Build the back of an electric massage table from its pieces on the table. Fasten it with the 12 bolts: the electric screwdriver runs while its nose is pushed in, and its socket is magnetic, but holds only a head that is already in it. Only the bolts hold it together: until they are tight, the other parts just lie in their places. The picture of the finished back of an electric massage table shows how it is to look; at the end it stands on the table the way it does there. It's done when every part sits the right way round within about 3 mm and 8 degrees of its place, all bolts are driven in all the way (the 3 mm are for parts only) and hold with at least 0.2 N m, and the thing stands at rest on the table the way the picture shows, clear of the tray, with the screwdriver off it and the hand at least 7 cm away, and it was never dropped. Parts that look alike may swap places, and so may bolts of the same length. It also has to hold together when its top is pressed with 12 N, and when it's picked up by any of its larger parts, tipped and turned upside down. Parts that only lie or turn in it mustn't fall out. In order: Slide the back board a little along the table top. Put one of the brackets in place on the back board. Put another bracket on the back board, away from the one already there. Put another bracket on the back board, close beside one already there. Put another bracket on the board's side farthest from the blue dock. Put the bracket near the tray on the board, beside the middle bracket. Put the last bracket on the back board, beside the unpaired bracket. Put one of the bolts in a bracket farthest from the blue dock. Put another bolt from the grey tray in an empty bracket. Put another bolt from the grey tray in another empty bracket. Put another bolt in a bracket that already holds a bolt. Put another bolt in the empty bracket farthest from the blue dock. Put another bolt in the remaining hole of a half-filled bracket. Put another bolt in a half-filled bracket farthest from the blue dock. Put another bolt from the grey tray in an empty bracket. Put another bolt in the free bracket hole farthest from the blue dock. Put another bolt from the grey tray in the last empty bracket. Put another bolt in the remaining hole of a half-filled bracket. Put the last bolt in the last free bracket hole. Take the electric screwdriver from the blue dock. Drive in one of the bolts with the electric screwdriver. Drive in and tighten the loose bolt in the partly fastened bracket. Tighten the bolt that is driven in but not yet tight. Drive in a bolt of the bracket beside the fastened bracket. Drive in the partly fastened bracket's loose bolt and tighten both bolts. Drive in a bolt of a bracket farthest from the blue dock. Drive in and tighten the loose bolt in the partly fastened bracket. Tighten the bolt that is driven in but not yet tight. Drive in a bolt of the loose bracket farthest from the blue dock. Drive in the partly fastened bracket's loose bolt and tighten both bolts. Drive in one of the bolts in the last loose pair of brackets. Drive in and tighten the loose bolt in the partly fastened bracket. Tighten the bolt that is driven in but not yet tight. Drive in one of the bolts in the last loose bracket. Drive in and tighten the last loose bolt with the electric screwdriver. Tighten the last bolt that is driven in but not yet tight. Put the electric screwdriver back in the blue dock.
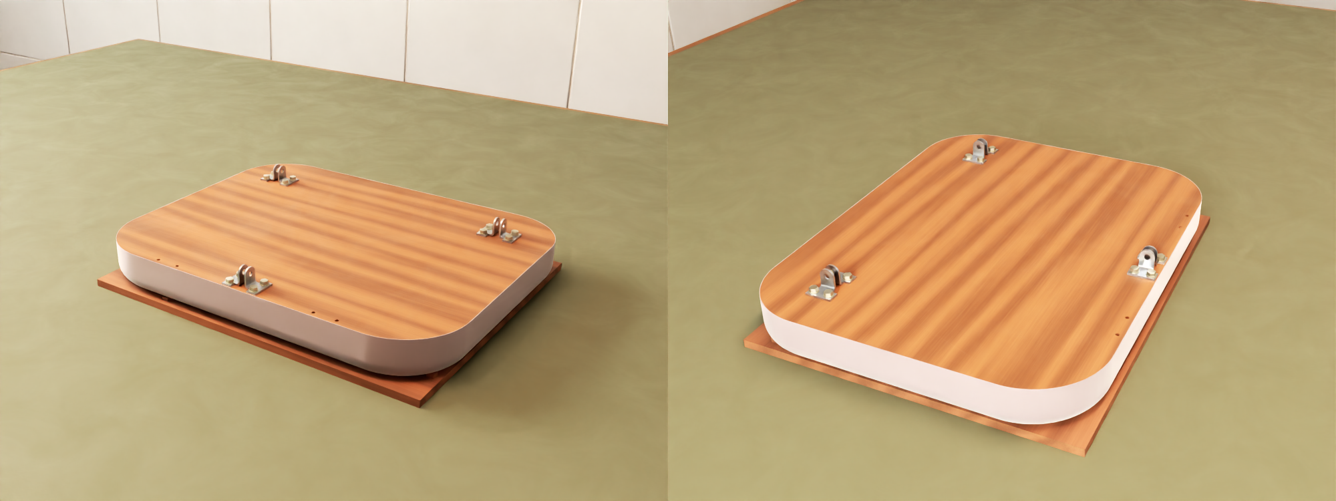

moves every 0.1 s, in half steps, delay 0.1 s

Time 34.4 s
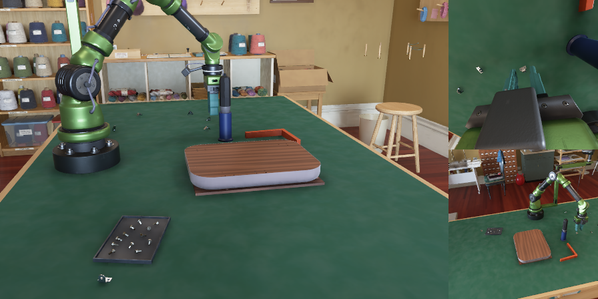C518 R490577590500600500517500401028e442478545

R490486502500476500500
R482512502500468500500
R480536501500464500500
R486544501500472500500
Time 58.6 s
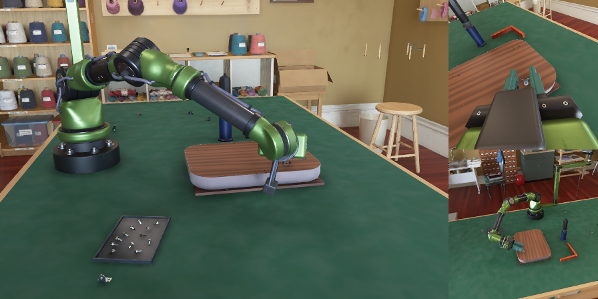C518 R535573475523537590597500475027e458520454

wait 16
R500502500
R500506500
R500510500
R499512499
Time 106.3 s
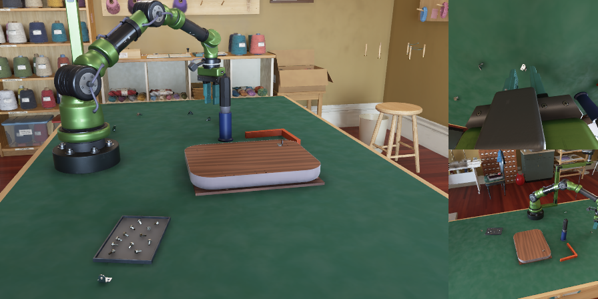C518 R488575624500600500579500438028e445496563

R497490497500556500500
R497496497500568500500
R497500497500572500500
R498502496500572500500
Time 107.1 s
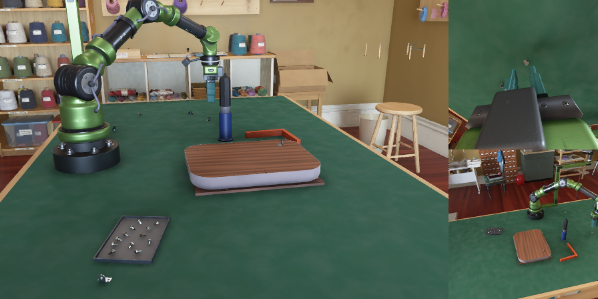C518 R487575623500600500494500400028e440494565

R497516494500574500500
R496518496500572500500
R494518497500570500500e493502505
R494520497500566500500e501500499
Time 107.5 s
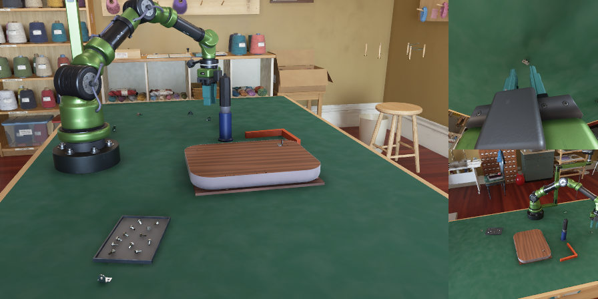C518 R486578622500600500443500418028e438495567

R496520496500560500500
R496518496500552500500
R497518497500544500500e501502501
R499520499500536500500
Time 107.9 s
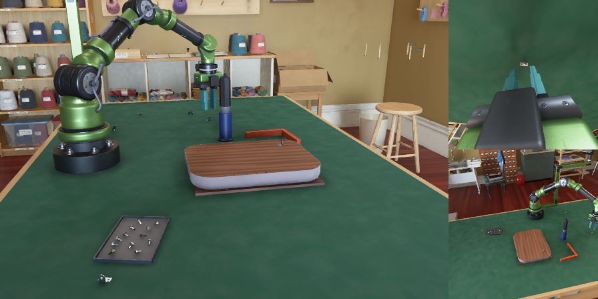C518 R485582621500600500414500448028e438496567

R500520500500528500500
R499514499500518500500
hold
hold
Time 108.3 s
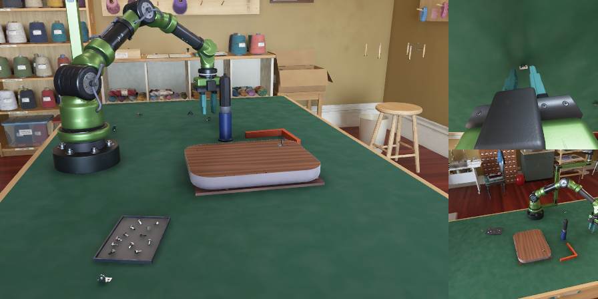C518 R485586621500600500406499465028e438497568

hold
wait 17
R500502500
R500508500500504500500
R500512500500506500500
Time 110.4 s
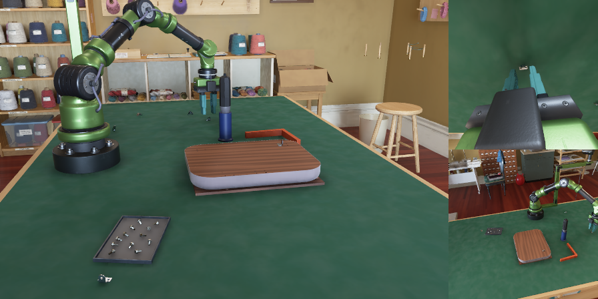C518 R485586621500600500407500465028e438497568

R501512499500506500500
R503512500500506500500
R503512500
R501512501
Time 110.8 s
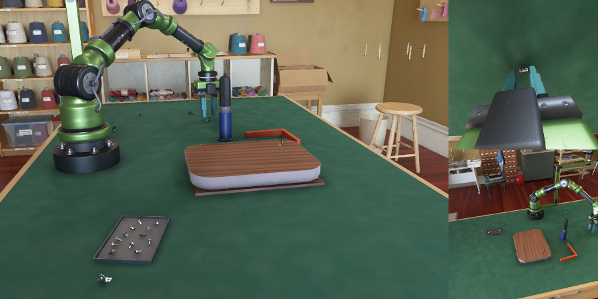C518 R485589621499600500405499469028e438498569

R500512500
R497510500
R497508500
R500506500
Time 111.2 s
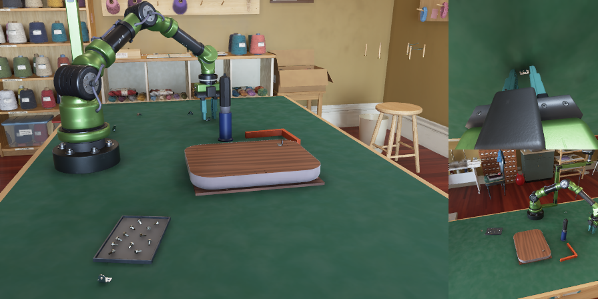C518 R485591621500600500405500469028e438499569

R501504501
R501504501
R500502500
R499502499
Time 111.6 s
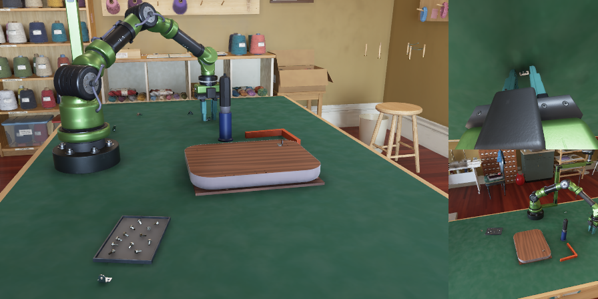C518 R485592621500600500405499469028e439500570

hold
R500504500
hold
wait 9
R500502500500502500494
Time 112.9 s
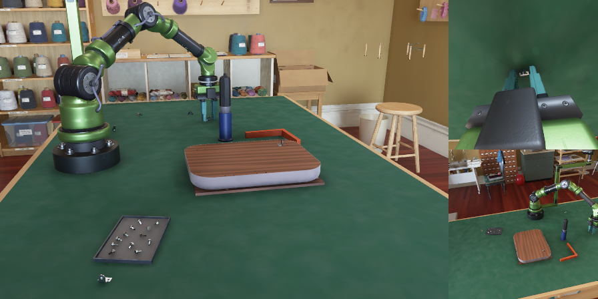C518 R485592621500600500405500469028e439500570

hold
R500502500500500500500
hold
R500502500500500500494
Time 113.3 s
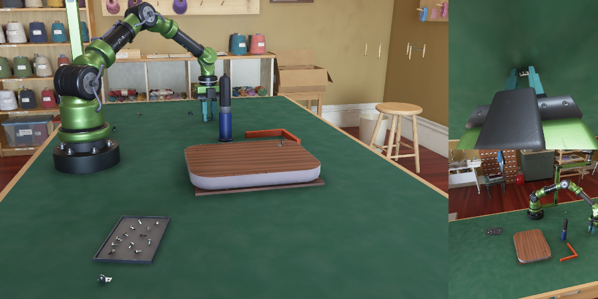C518 R485592621500600500405500470022e438499570

R500502500500500500494
R500502500500500500494
hold
R500502500500500500494
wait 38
R500500500500500500508
R500492500
R499482499
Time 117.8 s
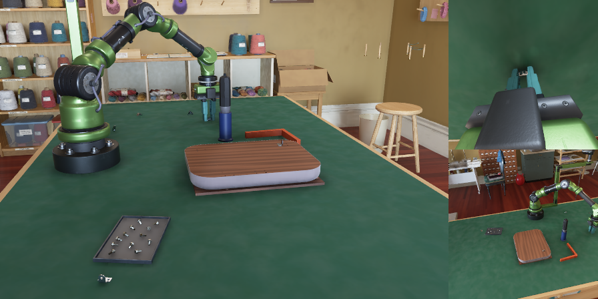C518 R485592621500600500405500470019e438499570

R494466495
R487456488500498500500e495462476
R474448472503490503500e498440455
R464446457507480504500
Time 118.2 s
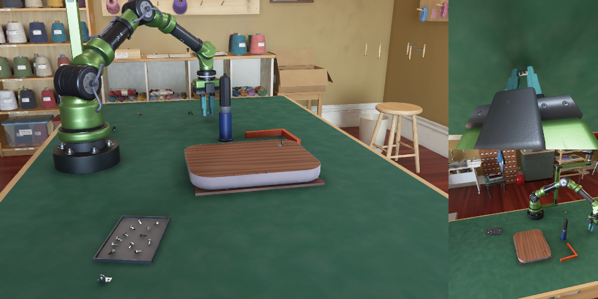C518 R483584619500600501405500468019e437491564

R459446444512466505500
R457448434513454509500
R458452427516448515500
R462458423519444517500
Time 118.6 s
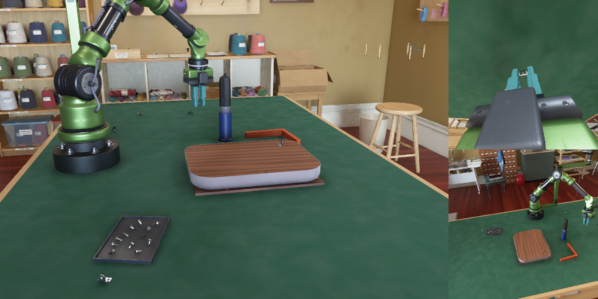C518 R474573607494599509417500444019e434475547

R470466417519444520500
R476470413517444523500
R480474415514444526500
R483478415513444525500
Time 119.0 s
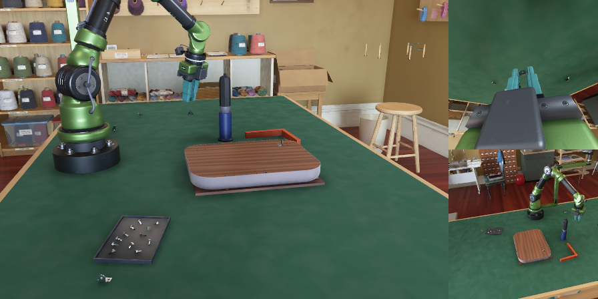C518 R468565589474595516447500415019e436469533

R484482410508444521500
R485484406504446520500
R489484401501450514500
R495486398499454507500
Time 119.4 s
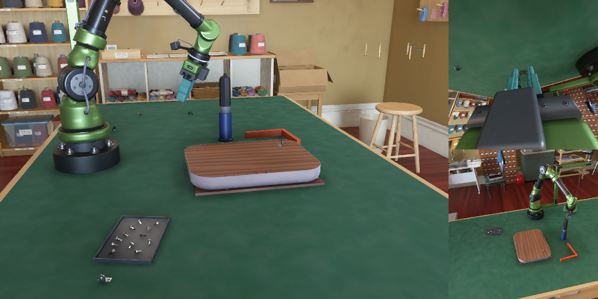C518 R465561569456589508484500401019e437468526

R499490400499460499500
R503496401500466492500
R509502403501474484500
R515506403502484477500
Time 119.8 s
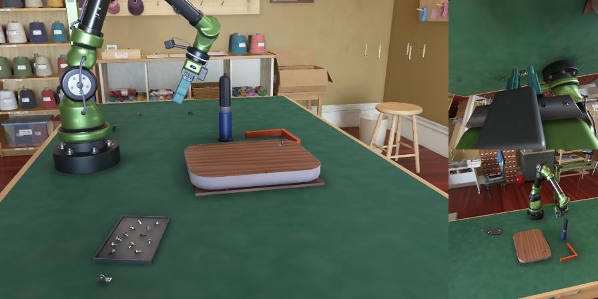C518 R464560548458591496511501401019e430464519

R519508401503492473500
R522512401503496470500
R526516405504498469500
R531518409504500469500
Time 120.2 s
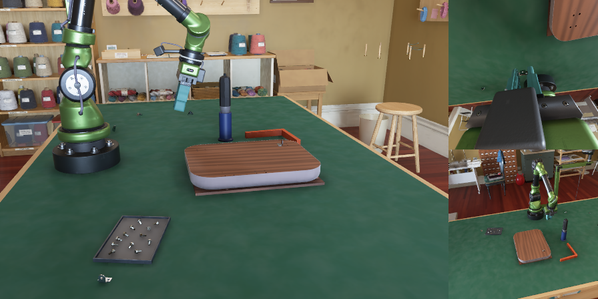C518 R468562527478597496517500401019e419461512

R534520418504500474500
R536520427503500479500
R536522439501500484500
R533524452501500490500
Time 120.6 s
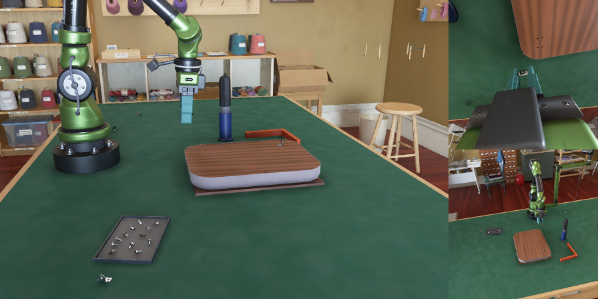C518 R476567510496600500517500401019e418461510

R528526466500500494500
R523524478
R516522488
R510518495
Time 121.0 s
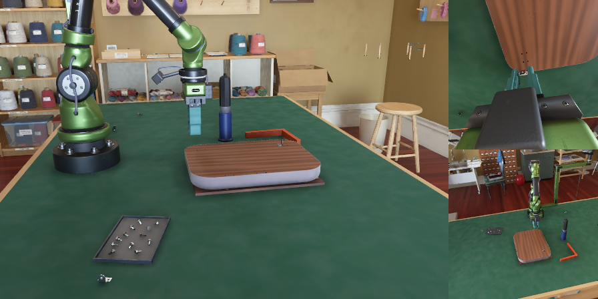C518 R481572504499600500517500401019e425462510

R504510498501500499500
hold
hold
hold
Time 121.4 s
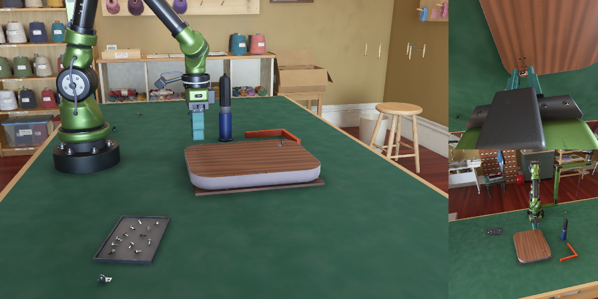C518 R482574503500600500517500401019e426463510

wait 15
R500510500
R499520499
R497524497
R497522500
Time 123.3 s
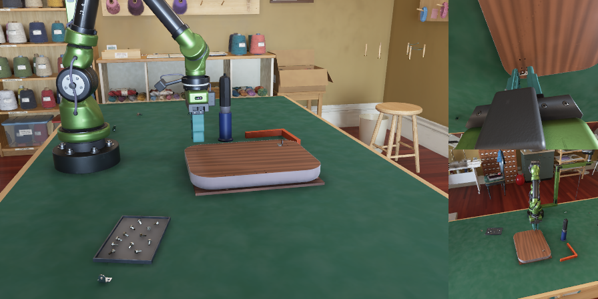C518 R482577503500600500517500402019e429463510

R499520501
R501518499
R501514499
R500510500
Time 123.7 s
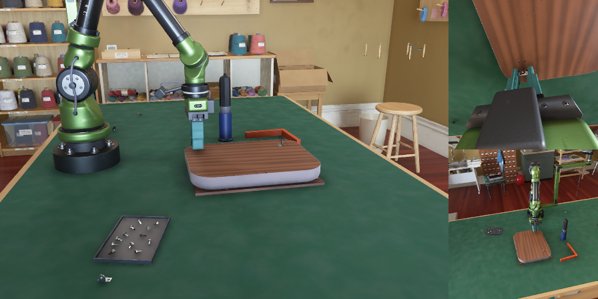C518 R482581503500600500517500402019e432464510

R499508501
R500506500
hold
hold
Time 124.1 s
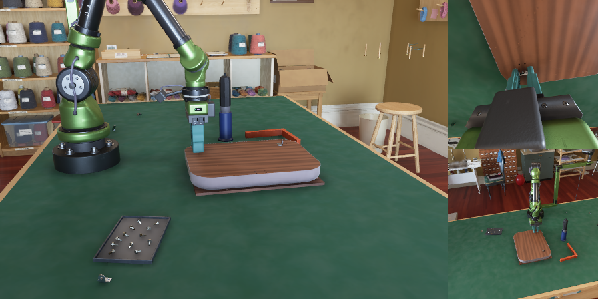C518 R482582503500600500517500401019e433465510

hold
hold
hold
hold
hold
R499500499
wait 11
R500498500
hold
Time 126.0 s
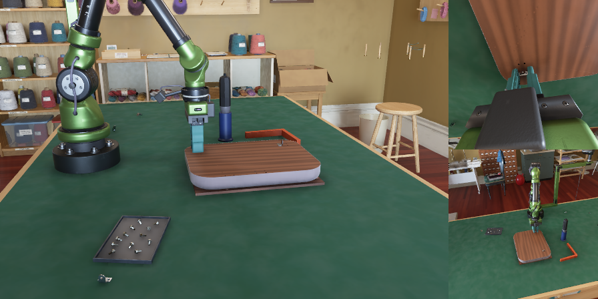C518 R481582503500600500517500401019e433464510

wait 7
R500500500500500500515
R500500500500500500506
hold
hold
hold
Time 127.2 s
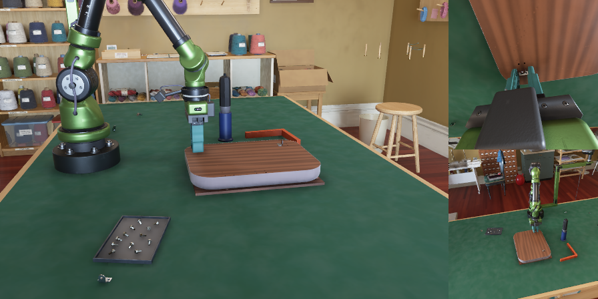C518 R482582503500600500517500401025e433464510

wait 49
R500494500
R499484501500500500503
R499472510
R498462523
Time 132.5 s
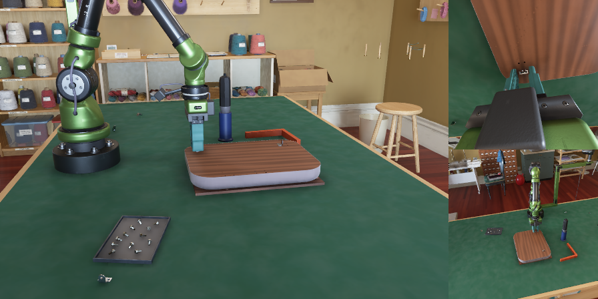C518 R481580503500600500517500401025e430463510

R490460547
R477464571
R466472585500498500500
R459478590500494500500
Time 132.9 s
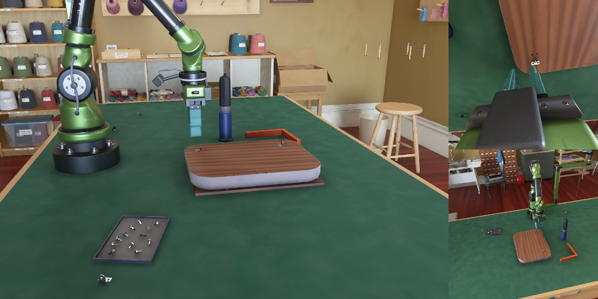C518 R478571515500600500517500402028e420461511

R454484593500486500500
R448488593501480501500
R445492591501474501500
R441494584501470501500
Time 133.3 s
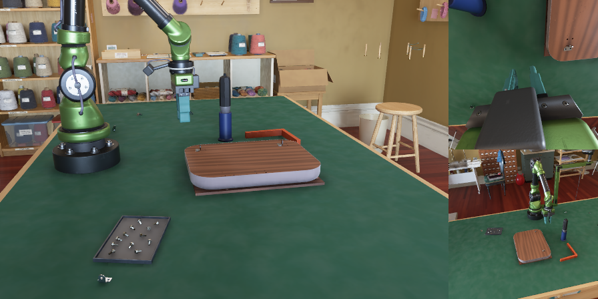C518 R468568535500600500529500404028e412460512

R439494580501468501500
R438494581500464500500
R433496580500462500500
R430498577501460501500
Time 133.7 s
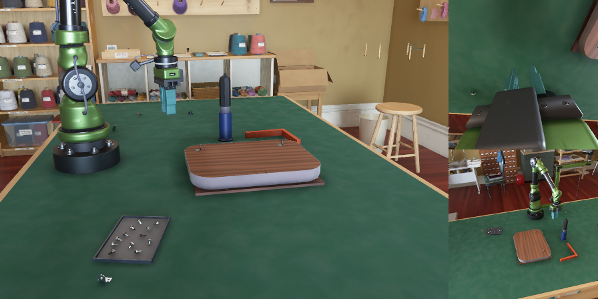C518 R455567552501600499552499414028e409460513

R430502574501458501500
R430506574501456501500
R429508573501454501500
R424508569501454501500
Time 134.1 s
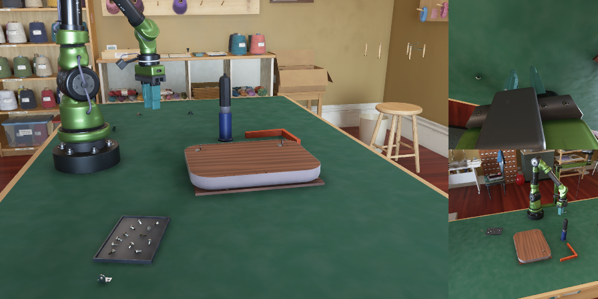C518 R440567568501600500576499434028e411461517

R424510566501452501500
R424516563500448500500
R424518561500448500500
R425518556501448501500
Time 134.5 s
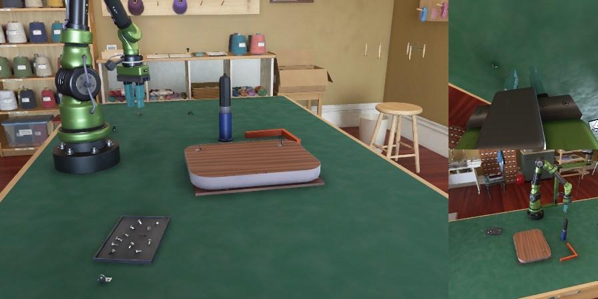C518 R423570582501600499594499466028e416462525

R432520546501450501500
R441522533501454501500
R452522521500462500500
R463522515500468500500
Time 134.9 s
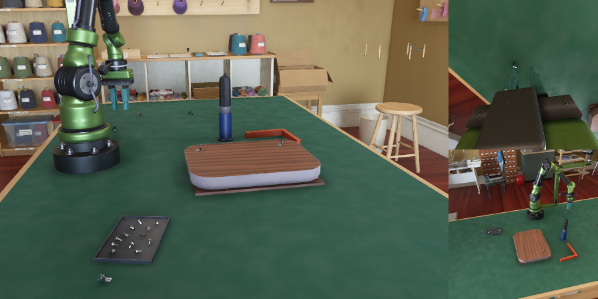C518 R409575591500600500600500501028e419465535

R474522511501476501500
R483520507501486501500
R493512502500494500500
R497506500
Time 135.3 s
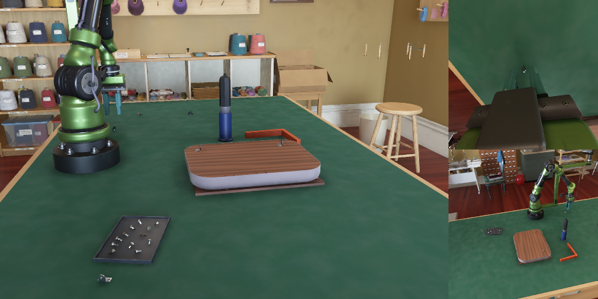C518 R404579593500600500599500516028e420467539

hold
hold
hold
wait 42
R500494500
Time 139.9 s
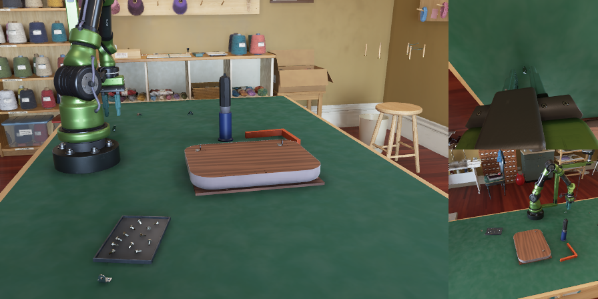C518 R404579593500600500599500516028e420467540

R499484499
R500476497499494501497
R503470494496486499500
R507476493487474496500
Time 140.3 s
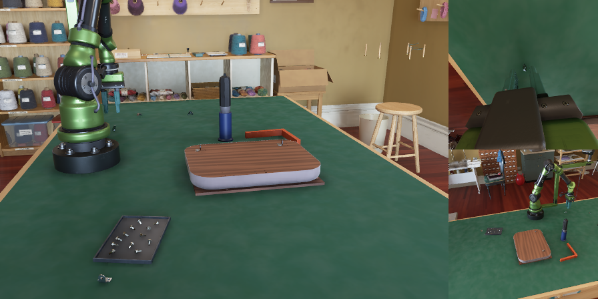C518 R404575592500600499598500521028e419466536

R508486488474462490500
R509500484464456486500
R509512484462454482497e515534564
R508520485468456482503e518538564
